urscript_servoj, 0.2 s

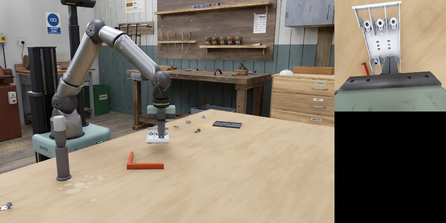R joints -19 27 -7 101 4 52 60, 538 122 75, -1 0 -100, 76 65 0, 1. Torso joints 380. Base. Camera 1296 -757 430, -62 75 -22, 77 64 0
servoj([-0.3321, 0.4763, -0.1196, 1.7627, 0.0720, 0.9085, 1.0483])
rq_move(254)
set_torso([0.380])
set_base([0.000, 0.000, 0.0000])

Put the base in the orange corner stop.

servoj([-0.2515, 0.4889, -0.1310, 1.7361, 0.0781, 0.9250, 0.9555])
